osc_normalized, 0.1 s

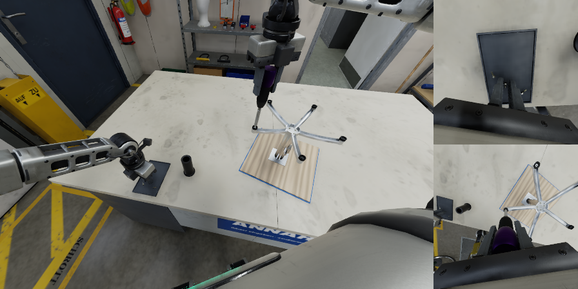R 441 -266 346, 0 0 -100, 0 -100 0, 37. L 471 144 15, 0 0 -100, -72 -70 0, 12. Base. Head -18 50. Camera 113 -24 573, 61 -20 -77, -31 -95 0

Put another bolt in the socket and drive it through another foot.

[-0.001, 0.000, -0.006, 0.000, 0.000, 0.000, 0.51, 0.000, 0.000, 0.000, 0.000, 0.000, 0.000, 0.78, 0.000, 0.000, 0.000, 0.000, 0.000]
